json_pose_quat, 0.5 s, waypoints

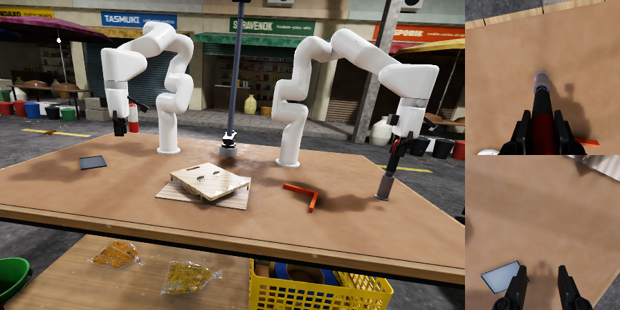R 400 -378 190, 0 0 -100, 94 34 0, 40. L 348 664 205, 1 -1 -100, 98 -17 1, 30. Camera 1171 142 391, -94 -9 -32, -12 99 7
{"right": {"position": [0.400, -0.378, 0.190], "rotation": [0.000, -0.573, -0.820, 0.000], "gripper": 0.040}, "left": {"position": [0.348, 0.664, 0.205], "rotation": [0.005, 0.766, 0.643, 0.000], "gripper": 0.030}}

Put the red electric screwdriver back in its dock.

{"right": {"position": [0.400, -0.379, 0.190], "rotation": [0.002, -0.573, -0.820, -0.001]}, "left": {"position": [0.348, 0.664, 0.196], "rotation": [0.005, 0.766, 0.642, 0.000], "gripper": 0.015}}
